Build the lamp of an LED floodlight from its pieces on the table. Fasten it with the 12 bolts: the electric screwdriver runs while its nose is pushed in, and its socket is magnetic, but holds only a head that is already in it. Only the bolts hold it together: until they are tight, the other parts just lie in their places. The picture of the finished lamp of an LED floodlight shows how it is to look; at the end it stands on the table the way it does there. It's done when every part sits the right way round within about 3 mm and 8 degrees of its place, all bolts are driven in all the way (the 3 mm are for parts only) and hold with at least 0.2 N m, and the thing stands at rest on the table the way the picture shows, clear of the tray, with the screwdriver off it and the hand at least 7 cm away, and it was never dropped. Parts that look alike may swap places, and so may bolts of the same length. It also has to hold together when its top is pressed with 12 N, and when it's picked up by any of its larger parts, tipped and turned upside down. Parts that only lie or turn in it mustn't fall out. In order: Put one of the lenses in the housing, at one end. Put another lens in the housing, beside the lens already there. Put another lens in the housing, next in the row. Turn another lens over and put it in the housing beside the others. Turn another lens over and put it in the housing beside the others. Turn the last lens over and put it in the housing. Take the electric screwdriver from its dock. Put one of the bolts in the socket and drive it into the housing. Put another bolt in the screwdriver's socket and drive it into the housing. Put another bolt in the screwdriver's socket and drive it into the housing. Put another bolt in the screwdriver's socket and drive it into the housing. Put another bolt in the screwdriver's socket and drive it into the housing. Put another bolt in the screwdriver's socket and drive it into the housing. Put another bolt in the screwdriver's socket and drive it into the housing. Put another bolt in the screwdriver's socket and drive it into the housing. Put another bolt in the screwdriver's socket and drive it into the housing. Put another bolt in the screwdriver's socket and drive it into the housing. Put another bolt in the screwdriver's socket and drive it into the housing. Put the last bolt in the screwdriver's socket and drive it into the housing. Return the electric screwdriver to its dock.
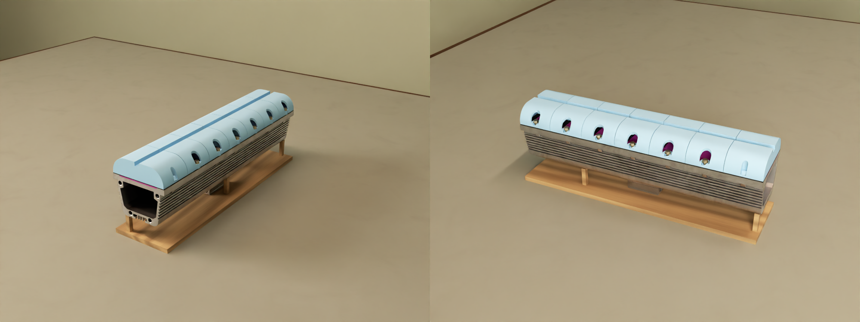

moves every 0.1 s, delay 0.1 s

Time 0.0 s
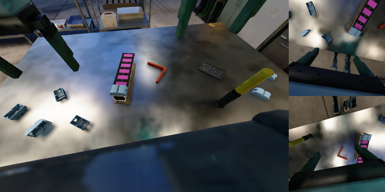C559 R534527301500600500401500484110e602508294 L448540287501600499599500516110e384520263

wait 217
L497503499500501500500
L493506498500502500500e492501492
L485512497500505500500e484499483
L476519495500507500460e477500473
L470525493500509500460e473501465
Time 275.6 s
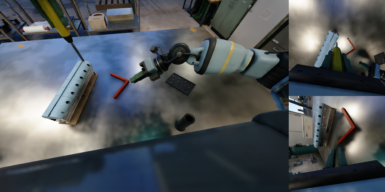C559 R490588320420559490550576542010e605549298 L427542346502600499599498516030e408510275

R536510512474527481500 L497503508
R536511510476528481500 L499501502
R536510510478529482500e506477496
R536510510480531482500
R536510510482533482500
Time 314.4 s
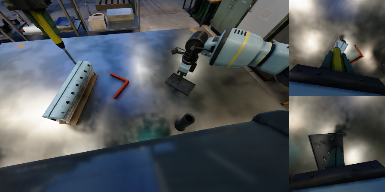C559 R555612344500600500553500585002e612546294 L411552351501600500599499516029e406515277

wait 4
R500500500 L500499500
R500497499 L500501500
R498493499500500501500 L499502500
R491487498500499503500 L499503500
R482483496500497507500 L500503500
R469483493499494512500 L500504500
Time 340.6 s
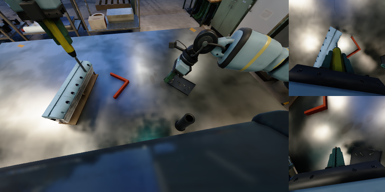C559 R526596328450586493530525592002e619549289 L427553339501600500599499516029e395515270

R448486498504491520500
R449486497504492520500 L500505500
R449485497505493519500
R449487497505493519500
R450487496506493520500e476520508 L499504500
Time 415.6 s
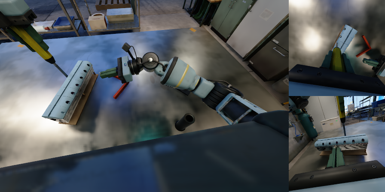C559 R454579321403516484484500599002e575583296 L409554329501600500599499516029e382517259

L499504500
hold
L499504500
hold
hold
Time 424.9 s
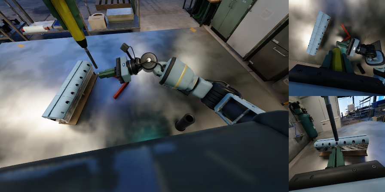C559 R453579321403516484484500599002e574583296 L452534324501600500599499516029e403503270

L500506494
L500506496
L500506498
L500506500
R500499500 L500506500
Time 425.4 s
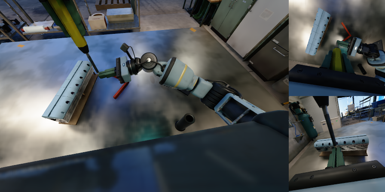C559 R453579321403516484484500599002e574583296 L452538322501600500599499516029e401505269

L500505500
L500504500
L500504500
L500505500
L500505500
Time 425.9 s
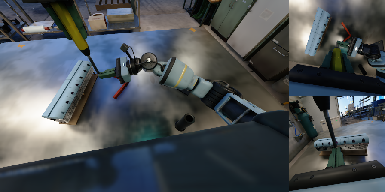C559 R453580321403517484484500599002e574583296 L453540322501600500599499516029e400506269

L500505500
L500505500
hold
hold
hold
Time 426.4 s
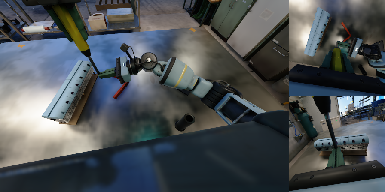C559 R453579321403517484484500599002e574582296 L452541322501600500599499516029e400507270

R500498500 L500501500
L500499500
L501498499
L501499499
hold
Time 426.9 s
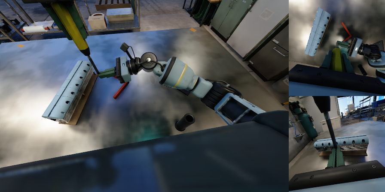C559 R453579321403517484484500599002e574582296 L452540322501600500599499516029e400506270

hold
hold
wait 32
R500500500500500500514
R500500500500500500508
hold
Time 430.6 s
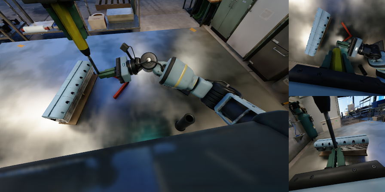C559 R453579321403517484484500599010e574583296 L453540322501600500599499516029e400506270

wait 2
R503499500 L498498499
R507499501499500500500 L495497499
R514500503495502497500 L488495498e493497493
R521502504490503494500 L480495496
R527504503483505489500 L469498492
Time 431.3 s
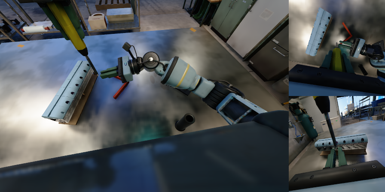C559 R456579322403518485485503599010e577582296 L450539322501600500599499516029e399506268

R531508502477507485500 L461501490
R532510501472509482500 L457504490e472507479
R533512501469511481500 L458505491
R535511501469514480500 L466506493
R536510501470516480500e526466502 L475507495
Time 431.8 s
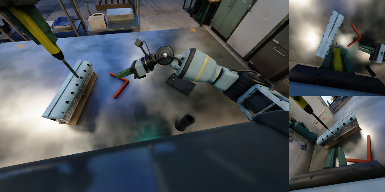C559 R473583323408538486507548588010e593570298 L429541317501600500599499516029e385509259

R536509501471518480500 L486506498
R536510501472520481500 L494504499
R535511501473521481500 L499501500
R534511502474522481500
R534511501476524481500 L500499500
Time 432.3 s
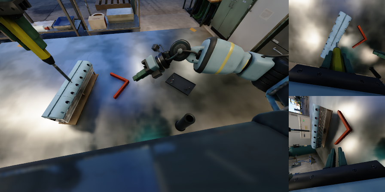C559 R492589323422562490553574541010e605554297 L422544316501600500599499516029e381512255

R534511500477526481500
R535510501479528481500
R536509501480529482500
R536508501482530483500
R536508501483531482500e509482494
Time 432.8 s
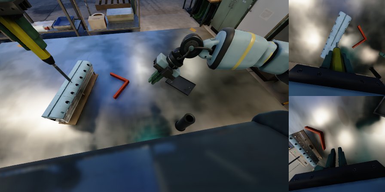C559 R511594324443582493580554476010e612543295 L422544316501600500599499516029e381512255

R536508501485532482500
R537508501487533483500
R537510500489534483500
R537509501491534484500
R537509501493535484500
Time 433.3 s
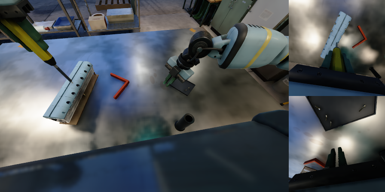C559 R532600324468595497559517421010e617537291 L422545316501600500599499516029e380513255

R537510501495535484500e506491495
R535509501497533486500
R530509501499530488500
R522510501499523490500
R515510501499515493500
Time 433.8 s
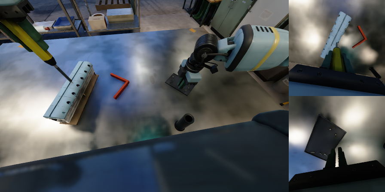C559 R551606325494600501502501400010e620535288 L422545317501600500599499516029e380513255

R508508500500507497500
R503505500500502499500
hold
R500501500
hold
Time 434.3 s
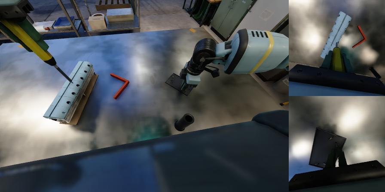C559 R555609325500600500488500401010e620536289 L422545317501600500599499516029e380513255

hold
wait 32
R501501500500503500500 L502500500
R504502500500510500500 L506501500
R505503499500512500500 L507501500
R503503499500508500500e504509497 L505501500
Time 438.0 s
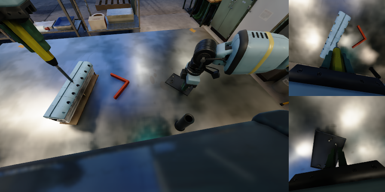C559 R556610325500600500478500402010e621536288 L423546317501600500599499516029e381513256

R501502500500504500500e504515497 L502502500
R502501500500503500500e504516497 L501502500
R499501500501502500500e502522497 L501502500
R495501500e499536497 L502501500
R496501500500501500500e497544494 L502500500
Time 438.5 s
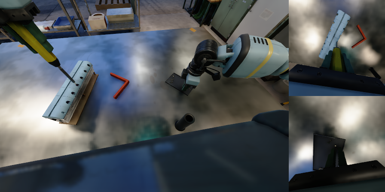C559 R556610325500600501472501404010e622544287 L425547317501600500599499516029e381513256

R505503499500504500500e499547489 L501503499
R508503500500505500500e501532489 L500504500
R505505500 L500507500
R500504501 L501506500
R499504500 L500505500
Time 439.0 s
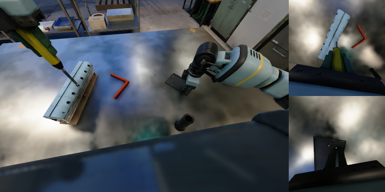C559 R558612325500600501467501406010e622562283 L425550317501600500599499516029e381514256

R500502500 L500502500
L500501500
L500501500
hold
L500500500
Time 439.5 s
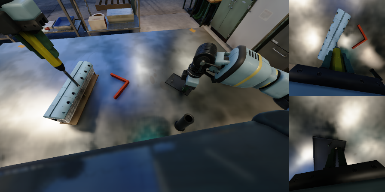C559 R558613325500600501467501406010e622562283 L425552317501600500599499516029e380515257

L500501500
hold
hold
R500501500500500500496 L500499500
hold
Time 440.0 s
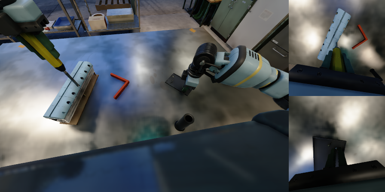C559 R558613325500600501467501406009e622562283 L425552317501600500599499516029e380516256

R501501500500500500497
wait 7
R500501500
hold
hold
hold
L500501500
L500503500
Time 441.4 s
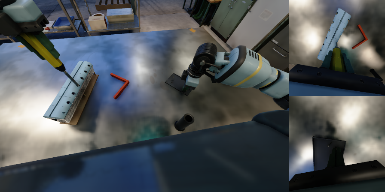C559 R558613325500600500467500406002e622562283 L425552317501600500599499516029e380516256

L500504500
L500504500
L500504500
L500506500
hold
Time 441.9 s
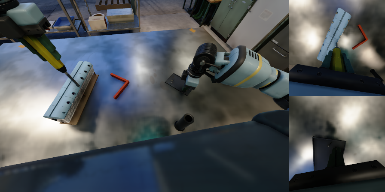C559 R558613325500600501467500406002e622563283 L425554317501600500599499516029e380516257

hold
L499504501
hold
L500505501
hold
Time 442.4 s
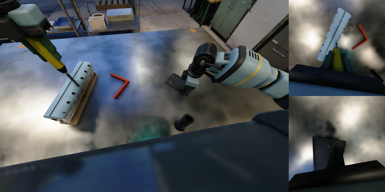C559 R558613325500600501467501406002e622562283 L425555317501600500599499516029e380517257

L500504500
hold
hold
L500504501
hold
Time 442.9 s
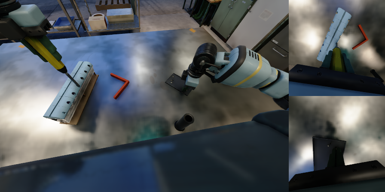C559 R558613325500600501467501406002e622562283 L425555317501600500599499516029e380517257

hold
L500505500
hold
L499505500
hold
